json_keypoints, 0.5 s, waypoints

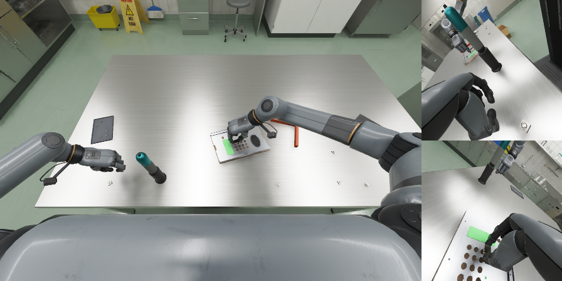R 474 -110 38, 0 0 -100, 0 100 0, 3, tips 16 31 124, 24 58 126, 6 44 68, -13 41 59. L 333 378 44, 0 -1 -100, -20 98 -1, 2, tips 17 -33 107, 25 -60 109, 6 -43 74, -13 -40 66. Base. Head 0 60. Camera 117 0 649, 50 0 -87, 0 -100 0
{"right": {"points": [473.5, -109.7, 158.3, 474.0, -121.2, 38.3, 474.0, -98.3, 38.3], "thumb": [16.4, 31.5, 123.9], "index": [24.5, 58.1, 125.5], "middle": [5.6, 43.8, 67.5], "ring": [-13.4, 41.3, 59.5]}, "left": {"points": [332.9, 378.6, 164.0, 331.0, 388.8, 44.0, 335.4, 367.0, 44.1], "thumb": [17.4, -32.9, 107.4], "index": [25.1, -59.9, 109.0], "middle": [5.6, -43.4, 74.4], "ring": [-13.1, -40.0, 66.3]}, "base": [0.0, 0.0, 0.000], "head": [-0.002, 1.046]}

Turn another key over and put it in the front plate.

{"right": {"points": [474.3, -109.0, 149.1, 474.3, -119.3, 29.1, 473.5, -98.8, 29.1], "thumb": [17.3, 38.0, 122.1], "index": [23.6, 52.1, 123.2], "ring": [-13.2, 41.3, 59.9]}, "left": {"points": [297.9, 410.4, 146.4, 300.0, 419.6, 26.3, 296.1, 398.4, 26.6], "thumb": [16.9, -33.2, 107.3], "index": [24.8, -58.9, 108.6], "middle": [5.6, -43.5, 74.7], "ring": [-13.3, -40.4, 66.0]}, "head": [-0.004, 1.046]}
